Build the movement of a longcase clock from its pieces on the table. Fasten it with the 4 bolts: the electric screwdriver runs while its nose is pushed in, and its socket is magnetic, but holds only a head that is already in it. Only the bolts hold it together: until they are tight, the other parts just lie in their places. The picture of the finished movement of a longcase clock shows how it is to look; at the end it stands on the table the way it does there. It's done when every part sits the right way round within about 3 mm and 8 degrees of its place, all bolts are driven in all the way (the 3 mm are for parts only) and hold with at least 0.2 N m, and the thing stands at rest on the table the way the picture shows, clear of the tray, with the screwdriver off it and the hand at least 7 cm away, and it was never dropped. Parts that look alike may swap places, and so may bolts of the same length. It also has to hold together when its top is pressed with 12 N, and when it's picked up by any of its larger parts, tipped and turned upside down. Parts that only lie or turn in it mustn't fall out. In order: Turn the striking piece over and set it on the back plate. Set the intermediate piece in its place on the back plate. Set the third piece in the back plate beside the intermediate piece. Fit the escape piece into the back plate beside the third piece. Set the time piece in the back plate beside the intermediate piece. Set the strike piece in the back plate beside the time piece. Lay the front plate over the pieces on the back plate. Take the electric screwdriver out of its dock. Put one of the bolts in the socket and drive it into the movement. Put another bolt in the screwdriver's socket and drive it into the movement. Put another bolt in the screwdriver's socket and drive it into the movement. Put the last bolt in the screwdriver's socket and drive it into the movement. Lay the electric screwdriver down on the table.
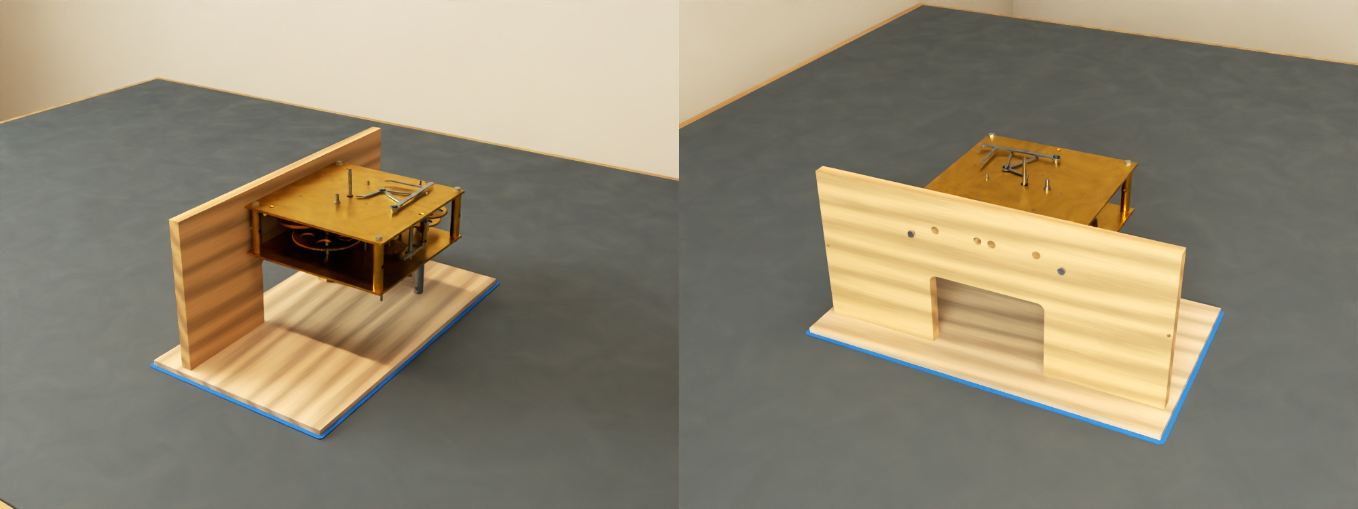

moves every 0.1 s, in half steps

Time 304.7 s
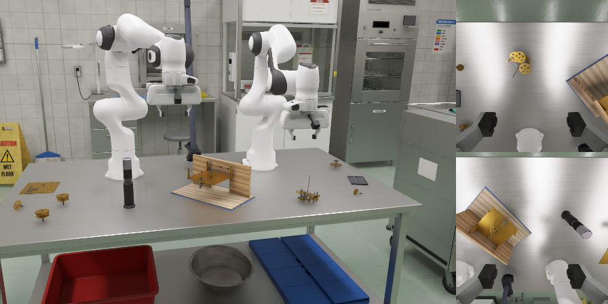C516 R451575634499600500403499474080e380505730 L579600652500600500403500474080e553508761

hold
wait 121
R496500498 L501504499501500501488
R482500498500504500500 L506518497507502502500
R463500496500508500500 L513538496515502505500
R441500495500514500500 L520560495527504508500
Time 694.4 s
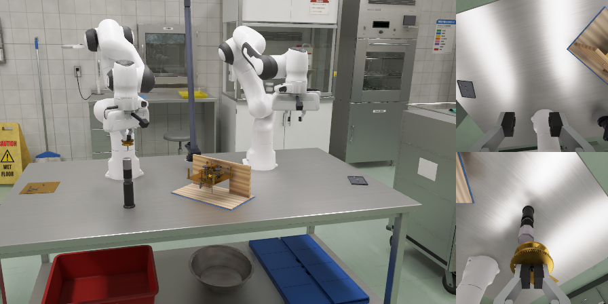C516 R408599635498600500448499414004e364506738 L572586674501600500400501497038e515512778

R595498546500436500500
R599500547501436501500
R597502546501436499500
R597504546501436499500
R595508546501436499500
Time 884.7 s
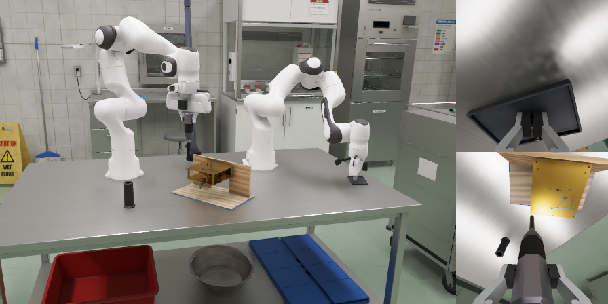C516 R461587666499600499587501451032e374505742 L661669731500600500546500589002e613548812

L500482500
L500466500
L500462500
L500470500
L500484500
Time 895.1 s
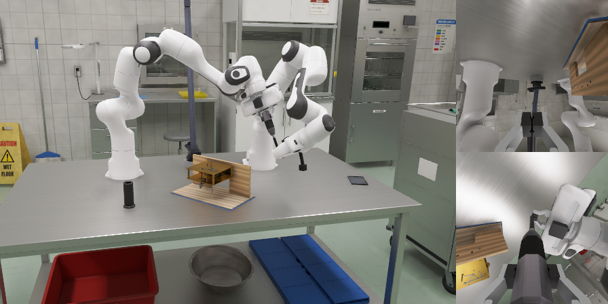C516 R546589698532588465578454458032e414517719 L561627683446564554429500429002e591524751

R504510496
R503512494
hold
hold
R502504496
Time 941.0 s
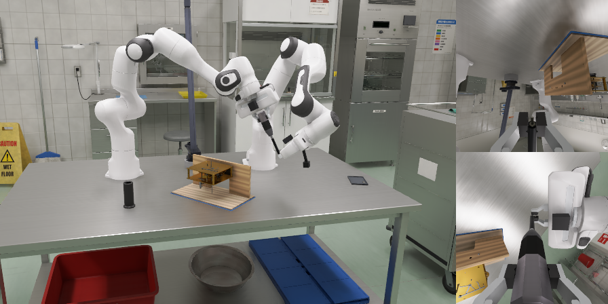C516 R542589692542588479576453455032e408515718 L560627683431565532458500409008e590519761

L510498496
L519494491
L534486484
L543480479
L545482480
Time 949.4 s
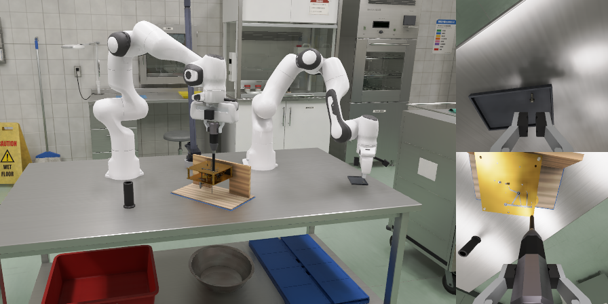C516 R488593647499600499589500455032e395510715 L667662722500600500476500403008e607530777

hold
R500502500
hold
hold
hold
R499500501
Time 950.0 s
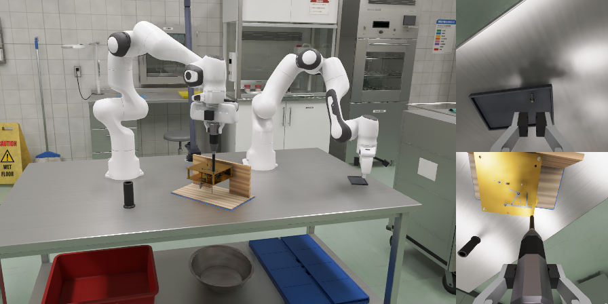C516 R489594647499600499589500455032e395510715 L667662722500600500477500403008e607530777

hold
R500500500
hold
R501500501
R501500501
R500500500
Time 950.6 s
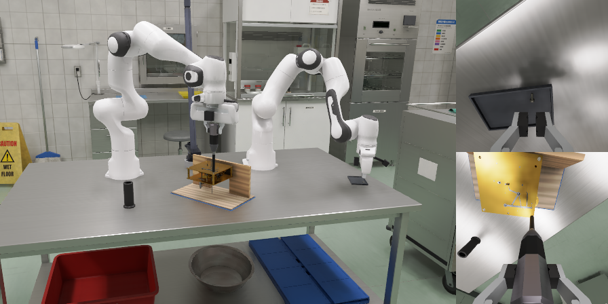C516 R489594647499600499589500455032e395510715 L667662722500600500476500403008e607530777

R500502500
hold
hold
R500498500
R500500500
hold
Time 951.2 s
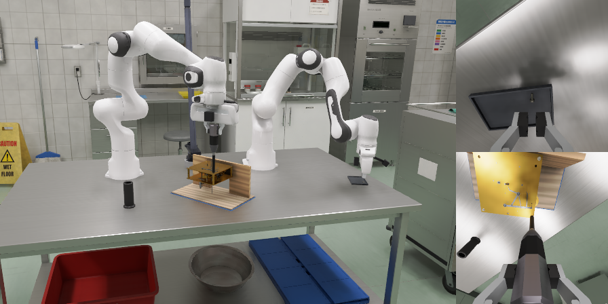C516 R489595647499600499589500455032e395510715 L667662722500600500477500403008e607530777

hold
R500500500
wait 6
R500500500
R500504500
R500508500
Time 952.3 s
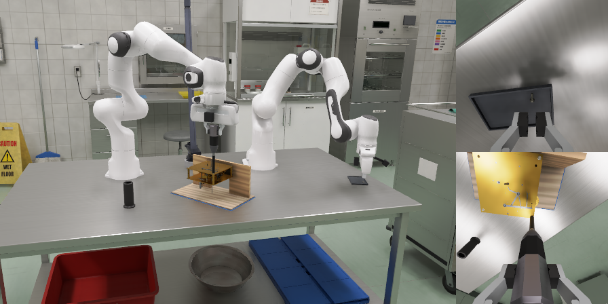C516 R489595647499600499589500455032e395510715 L667662722500600500476500403008e607530777

R500510500
hold
R499508501
R499510501
hold
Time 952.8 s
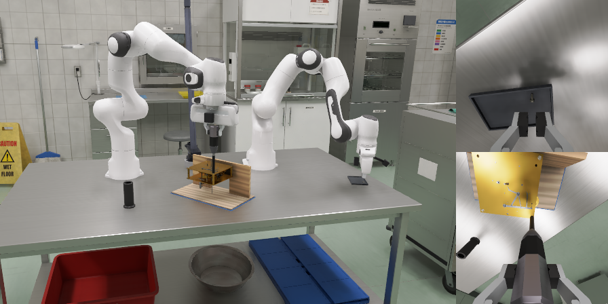C516 R488596647499600498589500455032e395510715 L667662722500600500477500403008e607530777

hold
hold
R500510500
hold
hold
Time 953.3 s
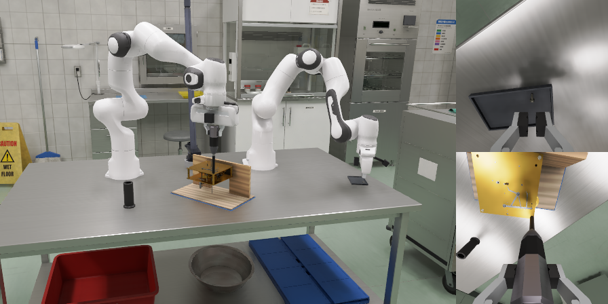C516 R489596647499600499589500455032e395511714 L667662722500600500477500403008e607530777

hold
hold
R499510501
hold
hold
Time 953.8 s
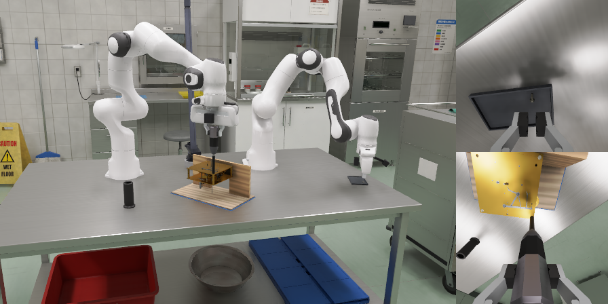C516 R488596647499600498589500455032e395510714 L667662722500600500476500403008e607530777

hold
hold
R500510500
hold
hold
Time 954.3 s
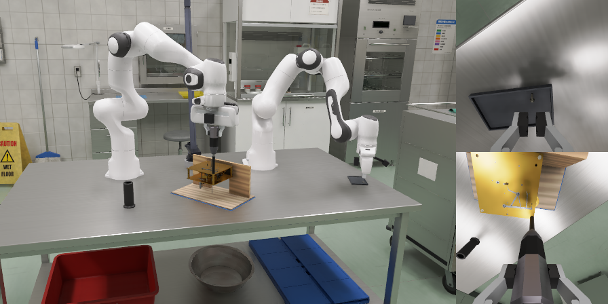C516 R489597647499600499589500455032e395511714 L667662722500600500476500403008e607530777

hold
hold
hold
hold
R499510501
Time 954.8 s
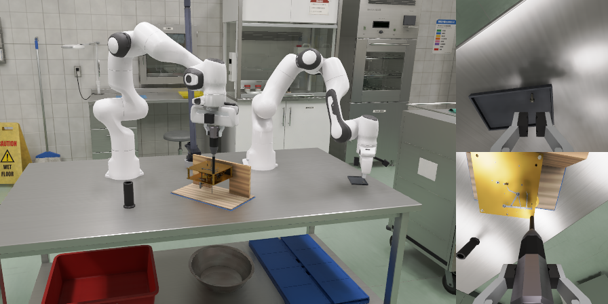C516 R489597647499600499589500455032e395511714 L667662722500600500476500403008e607530777

hold
hold
hold
hold
hold
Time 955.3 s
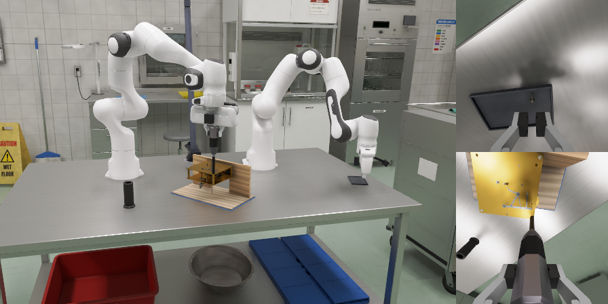C516 R488597647499600498589500455032e395511714 L667662722500600500477500403008e607530777

hold
hold
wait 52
R500506500
R500500500 L500508500500498500500
R500490500 L500518500500496500500
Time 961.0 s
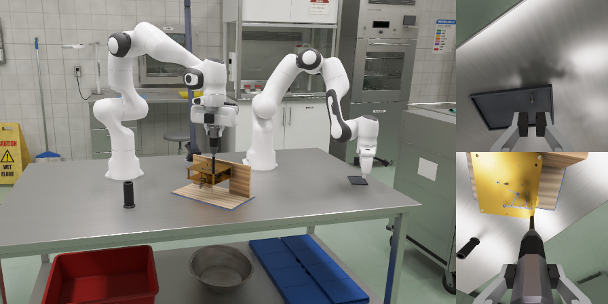C516 R489596647499600499589500455032e395511714 L667662722500600500477500403008e607530777

R500474500 L499526499500496500500
R500456500 L500524497
R500448500 L500520500500498500500
R500462500 L500516500
R500478500
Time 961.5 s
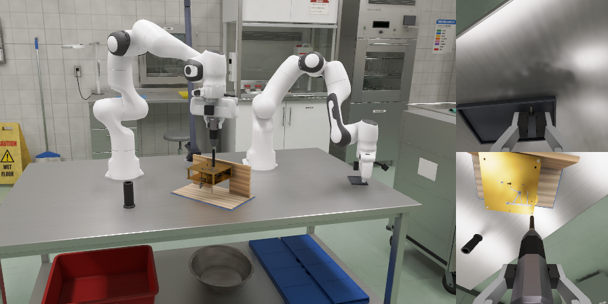C516 R488589647499600498589500455032e394510717 L667668721500600500479500402008e610533775

L500504500
R500496500
hold
hold
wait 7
L499502501
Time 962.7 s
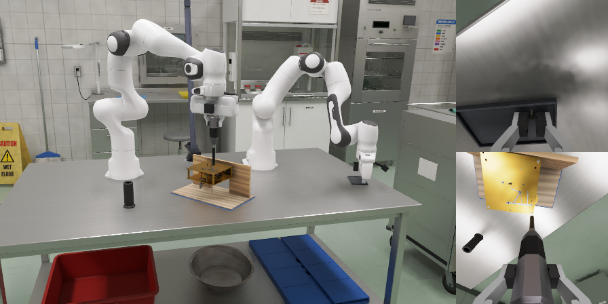C516 R488587647499600499589500455032e394510717 L667668721500600500479500402008e610534775

L499504501
hold
hold
hold
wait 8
L500500500500500500497
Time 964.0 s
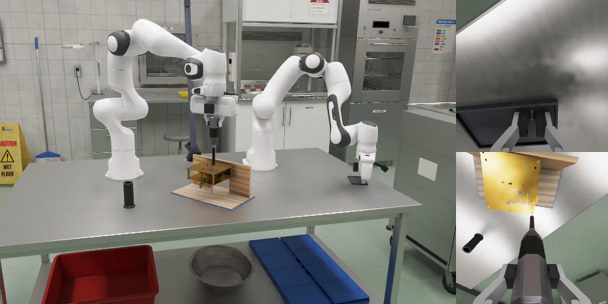C516 R488587647499600499589500455032e394510717 L667669722500600500479500402008e610534775

hold
hold
hold
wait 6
L497498503
L493494504
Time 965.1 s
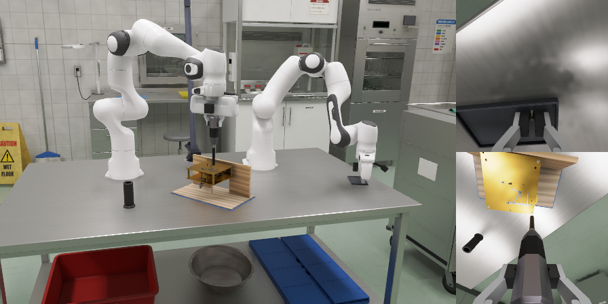C516 R488587647499600499589500455032e394510717 L667669722500600500479500402006e610534775

L487492507e494490511
L481496512
L483502514
L489504505
L496504501
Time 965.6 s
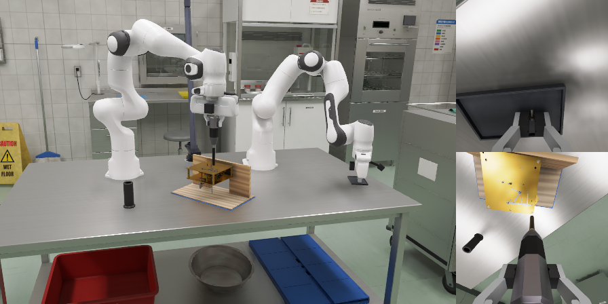C516 R488587647499600499589500455032e394510717 L663668724500600500479500402006e608532776

L499502501
hold
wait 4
L500502500500500500505
hold
hold
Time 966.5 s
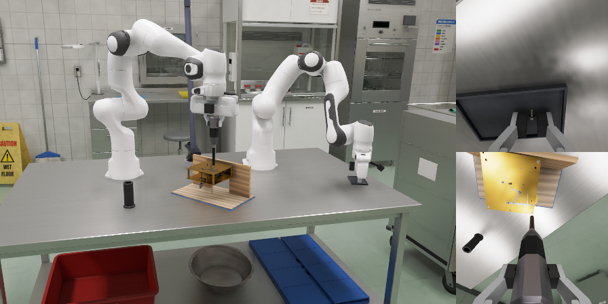C516 R488587647499600499589500455032e394510717 L663669724500600500479500402011e609532776

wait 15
L500496500
L500492500
L503488500
L504488499
L511494498500498500500
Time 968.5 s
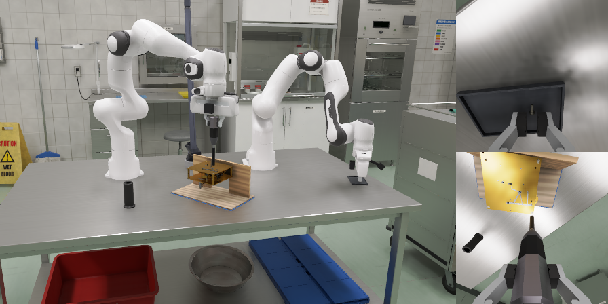C516 R488587647499600499589500455032e394510717 L664667724500600500479500402011e608531777

L519502496
L516508496
L509510497
L501508499
hold
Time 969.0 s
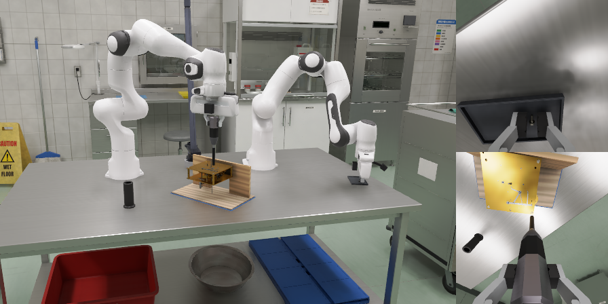C516 R488587647499600499589500455032e394510717 L666668723500600500480500402011e610533776

hold
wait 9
L500502500
L501504501
L501506501
hold
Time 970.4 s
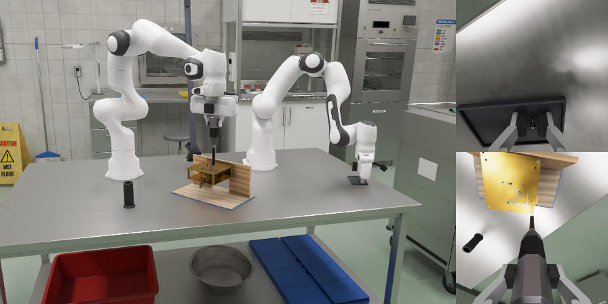C516 R488587647499600499589500455032e394510717 L666669723500600500480500402011e610533776

hold
hold
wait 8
L500500500500500500497
hold
L500500500500500500497
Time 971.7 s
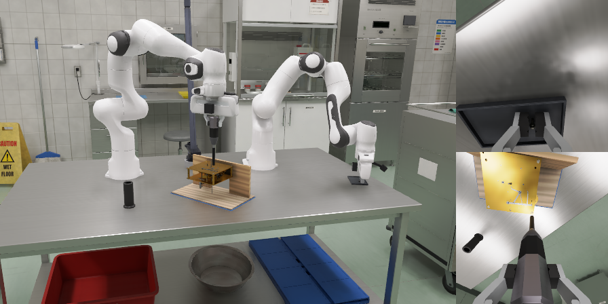C516 R488587647499600499589500455032e394510717 L666669723500600500480500402005e610533776

L500500500500500500497
hold
hold
hold
hold
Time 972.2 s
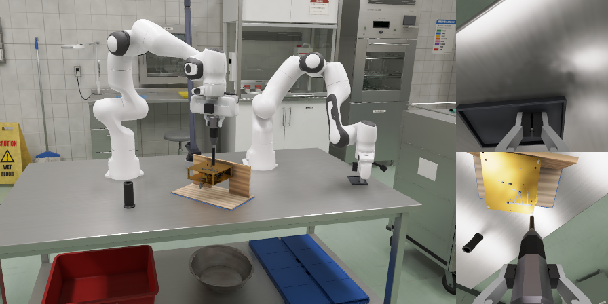C516 R488587647499600499589500455032e394510717 L666669723500600500480500402002e610534776

hold
hold
hold
hold
L500490500
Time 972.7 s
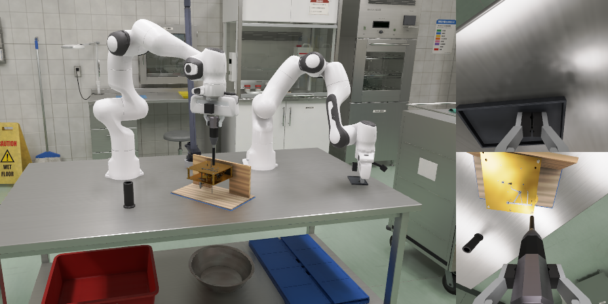C516 R488587647499600499589500455032e394510717 L666669723500600500480500402002e610534776

L500474500
L500462500
L500464500
L500476500
hold
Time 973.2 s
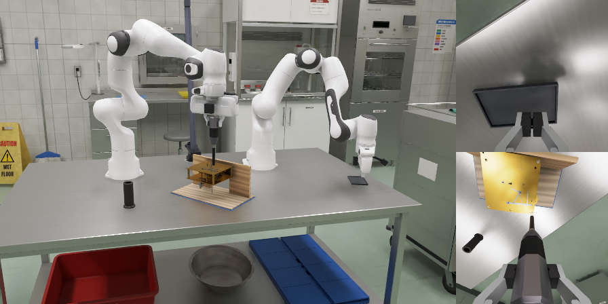C516 R488587647499600499589500455032e394510717 L667662723501600500480500402002e606529777

hold
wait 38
R501498501 L497498500
R512496510 L483496497503502503500
R527492524499500499500 L466494490507504507500
R550488538496500496500 L440490480512508513500e485486490
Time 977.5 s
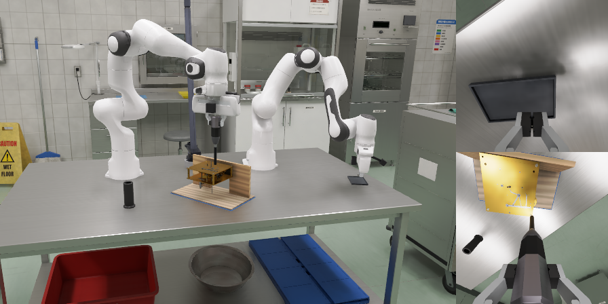C516 R491586649499600499589500454032e394510717 L663661723498600502479501402002e605528776

R566484550495500494500 L419486475516512518500
R576482561493502493500 L401484470519516523500
R581480564493502493500 L395482467520516525500
R584480567492502491500 L392480467519514526500
R583480568492502491500 L394476468519514526500e481488480
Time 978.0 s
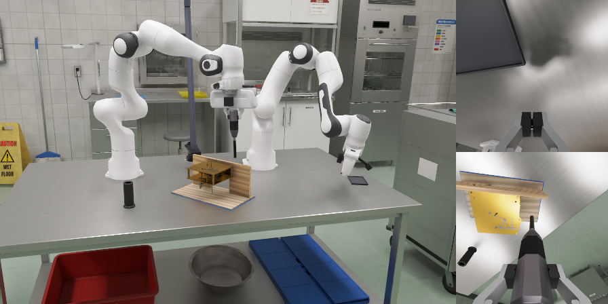C516 R508583662504600493588493453032e400511716 L642658716483597517467511406002e598523771

R583478568492500491500 L394474468519514529500
R583478565493500493500 L395474467519516529500
R583478565495502491500 L397472463519516529500
R583476565495502491500 L397470463519514529500e502508476
R584474564492502491500 L398468461516512529500
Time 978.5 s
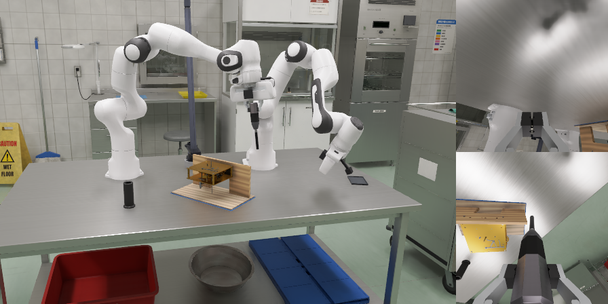C516 R532577681512598486586483452032e409516715 L612650706463585538450516415002e595522765

R584476564492500491500 L401466461515510530500
R577482559493500493500 L402462460514512533500
R563492547495500494500 L404460459514512533500e519524471
R542518524496502496500 L402460457514510533500
R523538504 L402458457516508532500
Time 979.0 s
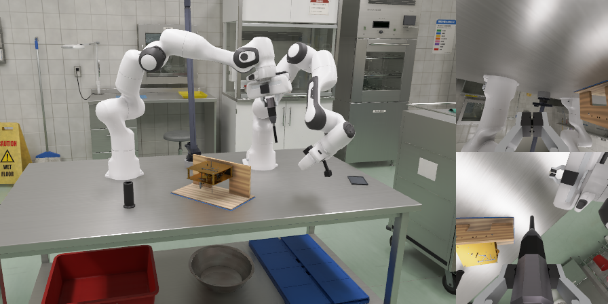C516 R550574694516597480585476452032e421523714 L587641696448568552438512422002e597526758

R510544490 L404456456514510533500
R504532493 L407454456514508533500e522538463
R503514497 L412458459513508532500
L423462465512506527500
L444472473508504520500
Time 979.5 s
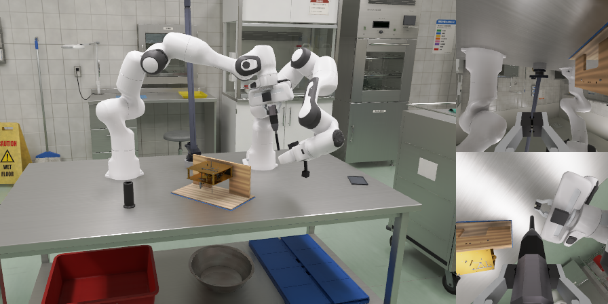C516 R551582692517597480584475452032e423525713 L566631687438548562431504428002e601534748

L465482480505502514500
L483492491
hold
hold
L501500499
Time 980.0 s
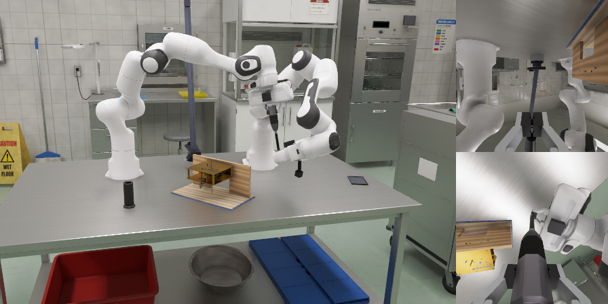C516 R551582692517597480584476452032e423525713 L559628684436541565429501429002e601536745

R500498500
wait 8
R500500500
R500504500
R500508497
R500508497
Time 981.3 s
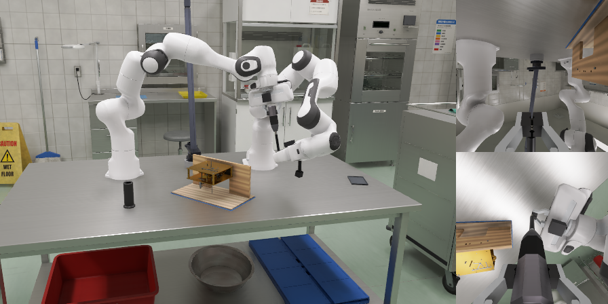C516 R551583692517597480584475452032e423525713 L559628684436541565429501429002e601536745

R500508497
hold
hold
hold
hold
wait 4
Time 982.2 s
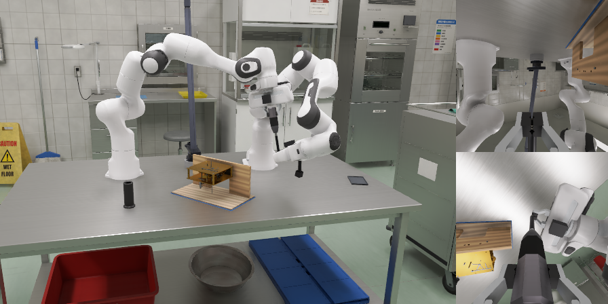C516 R551584692517597480584476452032e423525712 L559628684436541564429501429002e601536745

hold
hold
hold
hold
hold
R501496501
R501494501
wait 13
R500500500
hold
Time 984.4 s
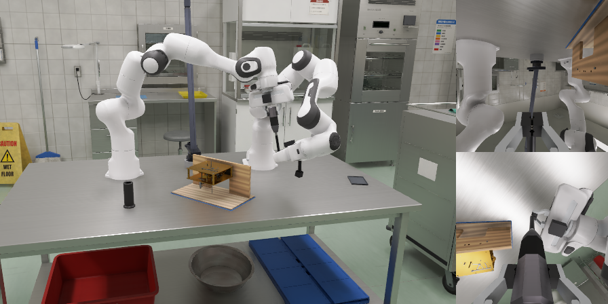C516 R552584692517597480584476452032e423525712 L559628684436541565429501429002e601536745

R501502499
R501502499
hold
R500500500
R500502500
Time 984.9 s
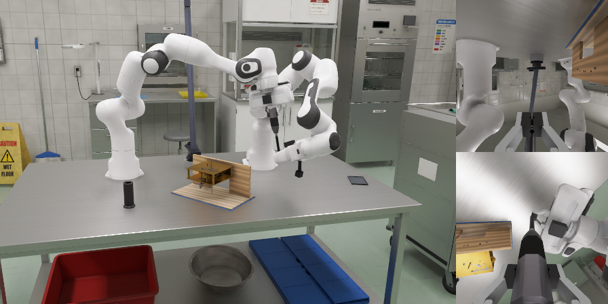C516 R552585692517597480584476452032e423526712 L559628684436541565429501429002e601536745

hold
hold
R501500499
hold
R500500500
hold
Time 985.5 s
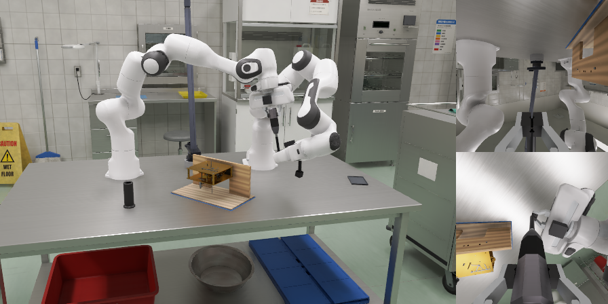C516 R552585692517597481584476452032e424526712 L559628684436541564429501429002e601536745

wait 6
R501502499
R501506499
R503510497
R501512499
R500510497
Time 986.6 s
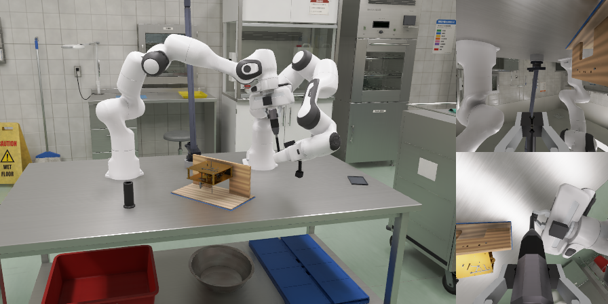C516 R552586692517597480584476452032e424526712 L559628684436541564429501429002e601536745

R500506497
hold
R503506497
R501504499
R500498500
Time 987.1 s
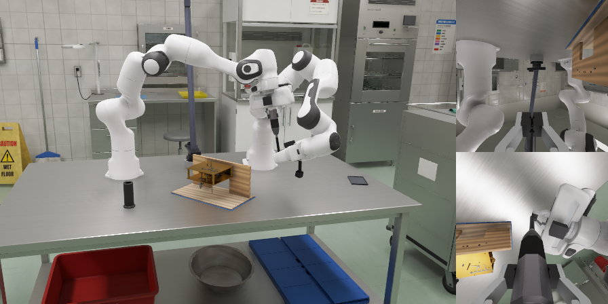C516 R552586692517597481584476452032e424526712 L559628684436541564429501429002e601536745

R499496501
R500498500
hold
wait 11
L500498500496500496500
L500498500492500491500
